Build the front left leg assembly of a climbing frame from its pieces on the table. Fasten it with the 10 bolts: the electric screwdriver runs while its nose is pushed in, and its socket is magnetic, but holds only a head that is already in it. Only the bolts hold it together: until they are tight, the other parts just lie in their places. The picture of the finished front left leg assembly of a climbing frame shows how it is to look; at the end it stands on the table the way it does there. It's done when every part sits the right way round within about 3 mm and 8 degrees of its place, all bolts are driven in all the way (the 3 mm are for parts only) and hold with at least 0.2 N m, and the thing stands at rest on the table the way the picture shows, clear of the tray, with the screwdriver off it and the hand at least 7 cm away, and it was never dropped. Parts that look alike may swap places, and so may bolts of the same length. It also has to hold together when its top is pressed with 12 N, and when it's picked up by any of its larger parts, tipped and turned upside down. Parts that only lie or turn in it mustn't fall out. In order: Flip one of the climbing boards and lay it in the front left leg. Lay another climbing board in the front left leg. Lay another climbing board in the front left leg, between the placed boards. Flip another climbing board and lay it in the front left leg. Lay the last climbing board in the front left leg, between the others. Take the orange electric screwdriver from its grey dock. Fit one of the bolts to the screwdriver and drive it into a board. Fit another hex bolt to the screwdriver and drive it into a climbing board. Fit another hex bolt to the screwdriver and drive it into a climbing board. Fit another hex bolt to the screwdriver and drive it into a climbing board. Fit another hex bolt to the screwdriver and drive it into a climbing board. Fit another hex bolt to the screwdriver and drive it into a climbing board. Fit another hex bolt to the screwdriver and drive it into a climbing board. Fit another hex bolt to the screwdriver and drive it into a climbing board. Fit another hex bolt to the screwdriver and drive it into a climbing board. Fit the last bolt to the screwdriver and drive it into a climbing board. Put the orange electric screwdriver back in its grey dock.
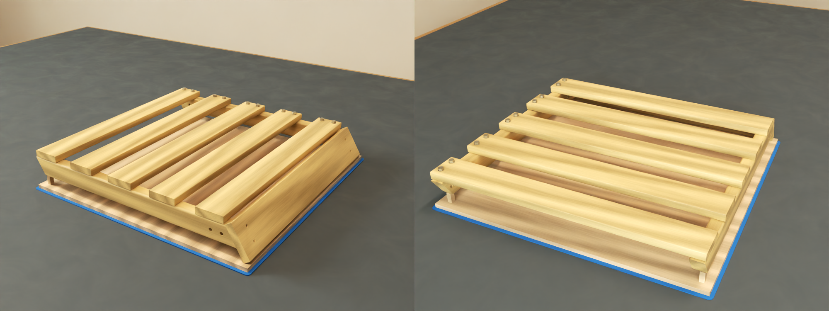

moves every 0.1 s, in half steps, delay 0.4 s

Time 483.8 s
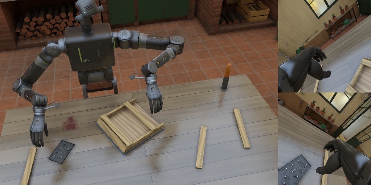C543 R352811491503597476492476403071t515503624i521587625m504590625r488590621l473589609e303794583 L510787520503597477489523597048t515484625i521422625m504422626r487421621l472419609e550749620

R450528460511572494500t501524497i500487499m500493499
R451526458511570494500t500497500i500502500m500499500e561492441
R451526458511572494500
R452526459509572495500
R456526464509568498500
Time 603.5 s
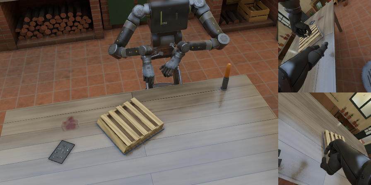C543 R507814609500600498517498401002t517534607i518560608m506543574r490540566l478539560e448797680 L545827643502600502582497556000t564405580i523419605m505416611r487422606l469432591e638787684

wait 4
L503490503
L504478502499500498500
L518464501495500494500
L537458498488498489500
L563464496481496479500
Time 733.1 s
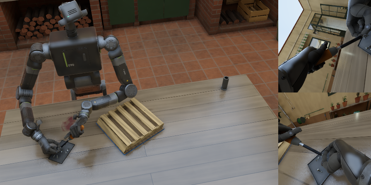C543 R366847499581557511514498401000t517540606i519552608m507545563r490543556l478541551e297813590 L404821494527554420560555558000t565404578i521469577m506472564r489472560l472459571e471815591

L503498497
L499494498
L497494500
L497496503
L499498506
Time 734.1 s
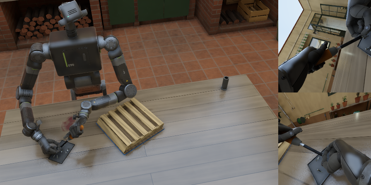C543 R366847499581557511514498401000t517540606i519552608m507545563r490543556l478541551e297813590 L403821494527554420560555558000t565404578i521469577m506472564r489472560l472459571e470815591

L499494498
hold
L500496503
L501498504e505496496
hold
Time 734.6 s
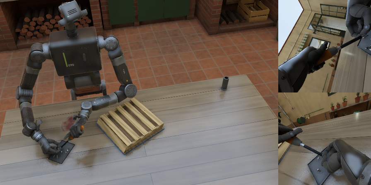C543 R366847499581557511514498401000t517540606i519552608m507545563r490543556l478541551e297813590 L403822494527554420560555558000t565404578i521469577m506472564r489472560l472459571e470815591

hold
hold
hold
hold
hold
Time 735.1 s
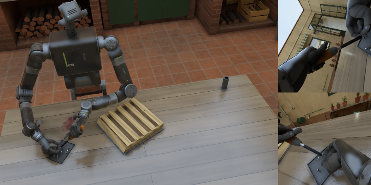C543 R366847499581557511514498401000t517540606i519552608m507545563r490543556l478541551e297813590 L403821494527554420560555558000t565404578i521469577m506472564r489472560l472459571e471814590

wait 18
L501498502
L500498500500502500500
L499496498492510499500
L497494497483518498500
L495492497480522498500
L495492497479522496500
Rt500504498 L493492498478522498500
Rt501502499i501496497m500499501r500499501l500500501 L493492498479522499500
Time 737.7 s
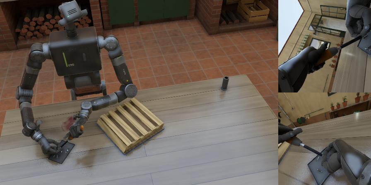C543 R366847499581557511514498401000t517540606i519552608m507545563r490543556l478541551e297813590 L403821494525552418562556555000t565404579i521469577m506472564r489472560l472459571e472814591

Rm500499503r500499502l501500502 L495492497480522498500i500500494
Rl501499502 L495490497479524496500r500498496
Rt501503499i501495497 L494490499479522496500
Rt501504498i501495496 L496492501483518498500
Rt501505498i501494496m500500499r500500499l500501499 L500498500500502503500
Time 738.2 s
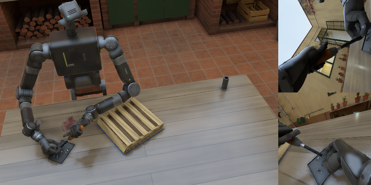C543 R366847499581557511514498401000t516540606i519552608m507545563r490543557l478541551e297813590 L400819492510535407572562531000t565404579i521469577m506472564r489472560l472459571e477813592

Rr500500498 L506502501515486506500
Rm500501498 L507504505522478505500
Rr499501498l500500499 L505504506525476506500
L507504505525474506500
Rm500500499 L508504507525474506500
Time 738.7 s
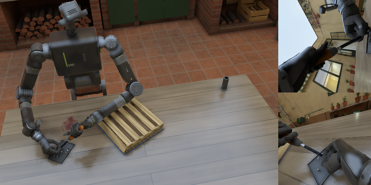C543 R366847498581557511514498401000t517540606i519552608m507544565r490542558l479541553e297813590 L398817491496521402577563511000t565404579i521469576m506472564r489472560l472459571e481809588

L508506507525476506500
L507506505525476506500
L505506506525476506500
L503506507527476504500
L505506509527476504500
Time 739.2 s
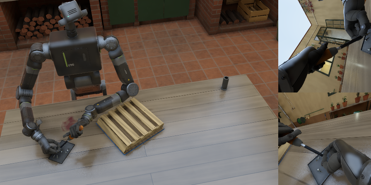C543 R366847499581557511514498401000t517540606i519552608m507545563r489543556l478541551e297813590 L401820492515540410569561539000t565404579i521469576m506472564r489472560l472459571e473815594

L505504509525474506500
L505504509525474506500
L503504510525476506500
L503502510525476506500
L503502510522476505500
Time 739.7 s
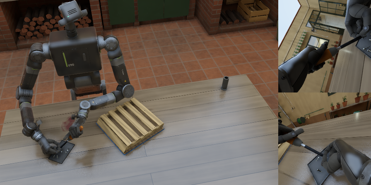C543 R366847499581557511514498401000t517540606i519552608m507545563r489543556l478541551e297813590 L403823494531559426557552564000t565404579i521469576m506472564r489472560l472459571e465817594

L502500506514486504500
hold
hold
hold
hold
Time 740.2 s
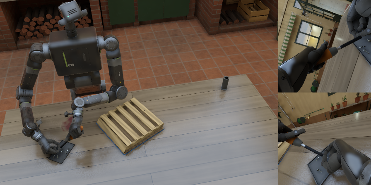C543 R366847499581557511514498401000t517540606i519552608m507545563r489543556l478541551e297813590 L405825497542574447539538584000t565404579i521469576m506472564r489472560l472459571e453819592

hold
hold
R503498500
hold
hold
hold
hold
Ri501493495
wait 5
Rt500504499
hold
hold
Rt500502500i501496497m500500501r500500501
Rm500499502r500499502l501500501
Rm500499503l501499502
Rt500503499i501495496r500499502
Rr500500501l500500501
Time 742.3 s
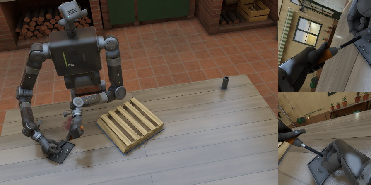C543 R366847499581557511514498401000t517540606i519552608m507545563r489543556l478541551e297813590 L405826498543575450537536586000t565404579i521469576m506472564r489472560l472459571e452819592

Rt500504499i501494496m500500499r500500499l500501500
Rt501505498i502493495r500501498l500501499
Rm500501498l500501498 L500496503
Ri501493495
Rt500504498
Rt500502499i499498498 L501496502
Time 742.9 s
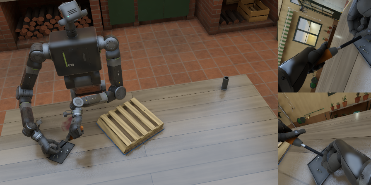C543 R366847499581557511514498401000t517540606i519552608m507544565r490542558l478541553e297813590 L405826498543575450537536586000t565404579i521469576m506472564r489472560l472459571e452819592

Rt501501500i502500501m500499501l500500501 L503492500
R503500500t501500500i502501501 L510486502500500500500
Rt500498500i501502501 L518478503
Rt500497500i501503500 L534460504502500496500r499498496
Rt500495500i501506499m500500501r500499501 L551440503504500489500
